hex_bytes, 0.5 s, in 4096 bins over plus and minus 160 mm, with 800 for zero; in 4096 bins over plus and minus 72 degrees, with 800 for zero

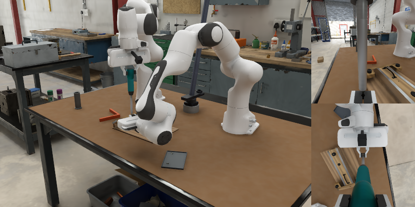R -121 321 1378, 2 100 -4, -86 0 -50, 34. L -117 539 1372, -52 -1 85, 85 1 52, 2. Camera 686, 0 33 95, 100 1 0

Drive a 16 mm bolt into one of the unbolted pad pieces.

800800800800800800FF4853800806800800800FFF
